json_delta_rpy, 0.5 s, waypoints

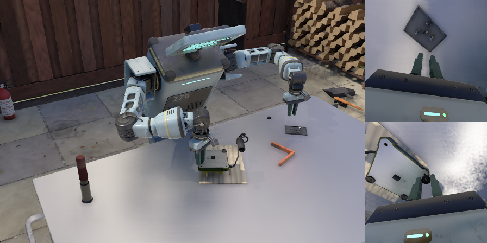R 521 -177 130, 0 -1 -100, 42 -91 0, 22. L 346 495 90, -1 0 -100, -17 -98 0, 18. Base. Camera 1717 -903 1170, -75 40 -52, 48 88 0

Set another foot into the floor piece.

{"right": {"position": {"x": 2.5, "y": 2.5, "z": -11.3}, "rotation": {"roll": 0.1, "pitch": -0.2, "yaw": 0.1}, "grip": 0.00}, "left": {"position": {"x": 0.0, "y": -0.1, "z": 0.1}}, "base": {"forward": 0.1, "left": 0.0, "turn_left": 0.0}}
